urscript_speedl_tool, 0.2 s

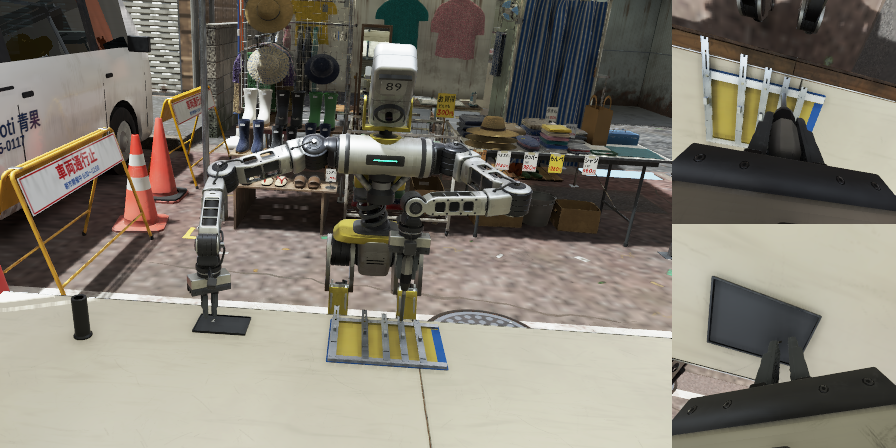R -317 811 1433, 0 100 1, -86 0 -51, 13. L 231 678 1465, 0 100 1, 100 0 -5, 30. Base. Camera 1608, 2 34 94, 100 -5 0

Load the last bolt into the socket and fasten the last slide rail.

speedl(in_tool([-0.002, 0.020, -0.009, -0.01, 0.01, -1.33]), a=5) # right
rq_move(224) # right
speedl(in_tool([0.000, 0.000, 0.000, 0.00, 0.00, 0.00]), a=5) # left
rq_move(255) # left
set_base([0.000, 0.000, 0.00])
